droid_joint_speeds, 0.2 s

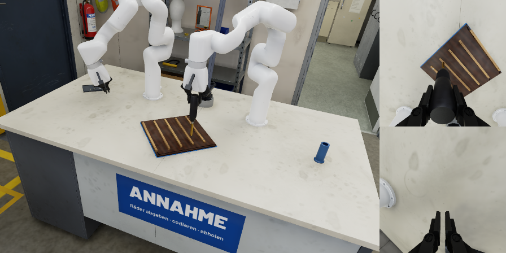R joints 68 12 -114 148 12 58 -98, 250 -537 81, -24 24 -94, 61 -72 -34, 8. L joints 41 -2 -6 116 -1 66 36, 441 69 246, 1 2 -100, 0 -100 -2, 35. Camera 1533 415 805, -81 -26 -52, -35 93 7

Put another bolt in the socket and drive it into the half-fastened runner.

[-0.30, 0.32, -0.09, 0.22, -0.25, -0.39, 0.20, 0.90, -0.04, -0.07, -0.03, 0.08, 0.00, -0.02, -0.10, 1.00]
